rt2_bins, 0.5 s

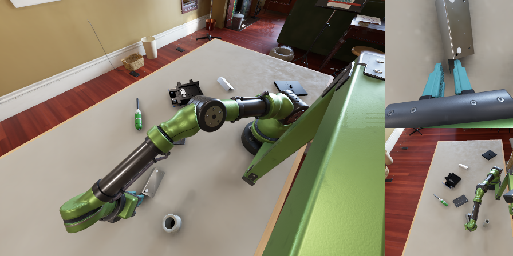R 228 505 21, 10 -24 -97, -93 -36 -1, 22. Camera 28 444 537, 38 -45 -81, -76 -65 0

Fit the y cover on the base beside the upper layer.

0 128 128 126 128 128 128 255
